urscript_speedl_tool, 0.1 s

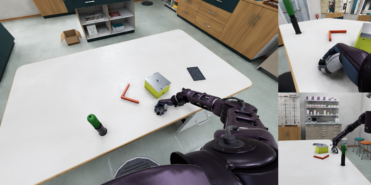R 120 654 319, -39 74 -54, -81 0 59, 12, tips 13 22 104, 13 57 105, 6 36 62, -8 34 55, -18 33 50. Base. Head -18 54. Camera 1426, 0 81 59, 100 0 0

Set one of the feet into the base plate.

speedl(in_tool([0.000, 0.000, 0.000, 0.00, 0.00, 0.00]), a=5)
rq_move(231)
set_thumb([0.010, 0.040, -0.010])
set_index([0.001, -0.038, 0.000])
set_middle([0.000, 0.000, 0.000])
set_ring([0.000, 0.000, 0.000])
set_little([0.000, 0.000, 0.000])
set_base([0.000, 0.000, 0.00])
set_head([0.00, 0.00])
